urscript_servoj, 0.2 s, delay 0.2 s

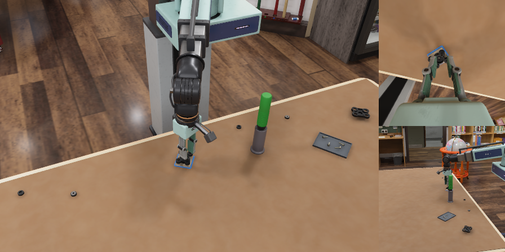R joints 28 78 40 47 0 -77 -51, 522 -253 69, 0 0 -100, 39 -92 0, 24. Torso joints 685. Base. Camera 1267 -573 879, -69 30 -66, 40 92 0
servoj([0.4937, 1.3526, 0.040, 0.047, 0.0070, -1.3458, -0.8941])
rq_move(192)
set_torso([0.685])
set_base([0.000, 0.000, 0.0000])

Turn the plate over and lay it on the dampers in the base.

servoj([0.4930, 1.5410, 0.033, 0.040, 0.0071, -1.5346, -0.8939])
